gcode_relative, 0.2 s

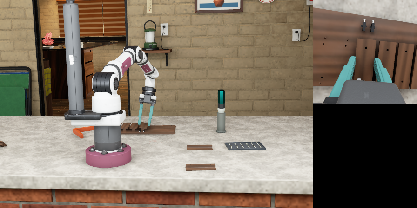R 474 -71 34, -26 13 -95, -3 99 15, 36. Camera -1460 -347 487, 98 11 -18, 11 -99 -2

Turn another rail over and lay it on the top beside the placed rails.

G91 G1 X0.0 Y0.0 Z0.0 A0.0 B0.0 C0.0 S51.2
